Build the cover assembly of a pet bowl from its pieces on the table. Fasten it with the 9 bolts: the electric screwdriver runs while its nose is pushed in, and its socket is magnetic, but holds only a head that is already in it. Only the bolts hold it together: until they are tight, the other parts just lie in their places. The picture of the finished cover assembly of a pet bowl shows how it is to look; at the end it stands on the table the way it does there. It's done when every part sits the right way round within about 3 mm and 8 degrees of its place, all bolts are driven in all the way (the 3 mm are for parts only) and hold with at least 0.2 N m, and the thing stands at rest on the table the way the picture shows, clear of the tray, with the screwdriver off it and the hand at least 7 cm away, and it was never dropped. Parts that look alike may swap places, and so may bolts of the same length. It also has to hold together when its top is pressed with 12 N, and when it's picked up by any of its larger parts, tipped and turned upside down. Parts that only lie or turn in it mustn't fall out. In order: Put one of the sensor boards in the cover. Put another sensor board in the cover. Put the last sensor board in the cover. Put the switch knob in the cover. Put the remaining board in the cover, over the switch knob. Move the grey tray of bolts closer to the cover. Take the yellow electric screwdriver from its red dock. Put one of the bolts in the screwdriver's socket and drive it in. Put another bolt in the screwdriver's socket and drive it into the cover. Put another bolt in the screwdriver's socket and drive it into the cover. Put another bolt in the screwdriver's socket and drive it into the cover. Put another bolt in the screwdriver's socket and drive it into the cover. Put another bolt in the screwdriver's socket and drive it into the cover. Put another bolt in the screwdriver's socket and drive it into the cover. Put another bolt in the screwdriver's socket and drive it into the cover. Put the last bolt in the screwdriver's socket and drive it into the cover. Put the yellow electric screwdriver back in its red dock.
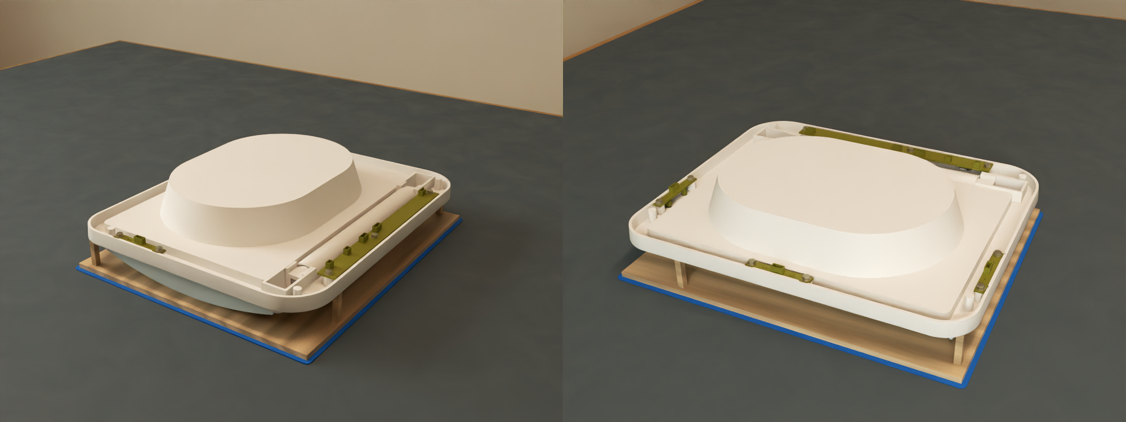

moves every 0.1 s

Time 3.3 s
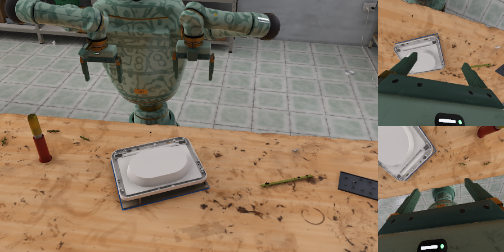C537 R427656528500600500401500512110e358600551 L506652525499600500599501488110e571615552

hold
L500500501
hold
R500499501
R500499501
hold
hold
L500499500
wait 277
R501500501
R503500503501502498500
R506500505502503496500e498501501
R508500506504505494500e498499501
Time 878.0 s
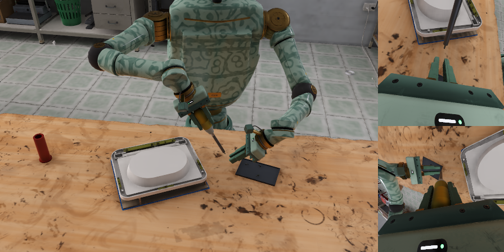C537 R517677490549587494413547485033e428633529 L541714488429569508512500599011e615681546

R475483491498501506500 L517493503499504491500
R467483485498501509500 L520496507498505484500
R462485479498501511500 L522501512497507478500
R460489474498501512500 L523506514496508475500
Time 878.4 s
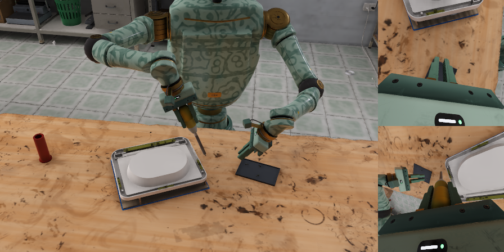C537 R505671484538592491408536485033e425626530 L549713491446584511519500598011e620675543

R461494472498501512500 L522511515495507473500e503489494
R461500471498501513500 L521516515494506473500
R462506471497501513500 L519518513492505474500
R465515472497501513500 L515520509493504478500
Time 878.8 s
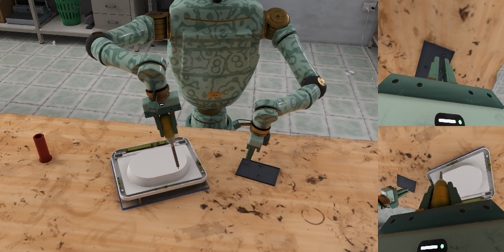C537 R486672469518598488402516485033e427623530 L559720497488599504528500596011e621671542

R469522475497501512500 L511518506494503484500
R477523482498501509500 L506514504496502491500
R485520490499501506500 L502510503
R492514496499500503500 L500504502500500499500
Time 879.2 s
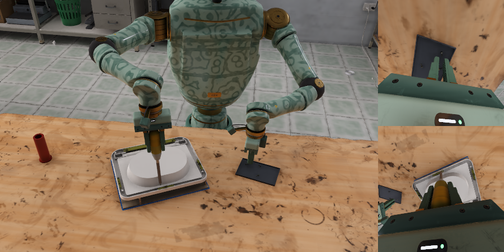C537 R477682462506599486401504486033e430627528 L561726498499600500531501595011e620672542

R497508500499500501500
L500499500
R501500501
hold
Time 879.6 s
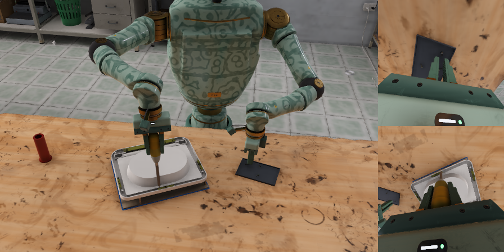C537 R476684462506599485401503486033e429628528 L561726498500600500531500595011e619672541

hold
hold
hold
hold
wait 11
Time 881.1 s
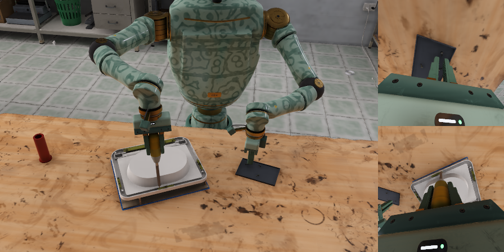C537 R477684462506599485401503486033e429628528 L561726498500600500530500595011e619672541

hold
hold
hold
hold
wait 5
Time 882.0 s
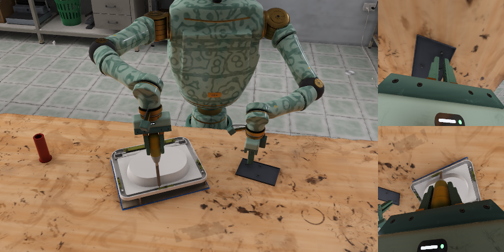C537 R477684462506599485401503486033e429628528 L561726498500600500530500595011e619672541

hold
hold
hold
hold
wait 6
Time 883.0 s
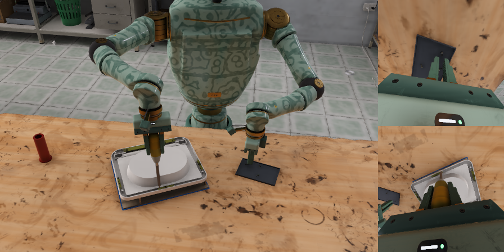C537 R477684462506599485401503486033e429628528 L561726498500600500530500595011e619672541

hold
hold
hold
hold
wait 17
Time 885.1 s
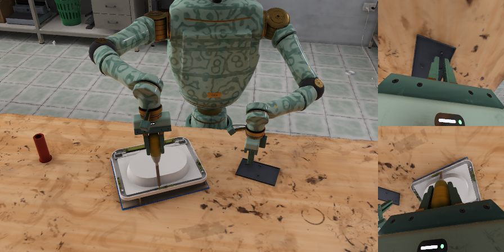C537 R477684462506599485401503486033e429628528 L561726498500600500530500595011e619672541

hold
hold
hold
hold
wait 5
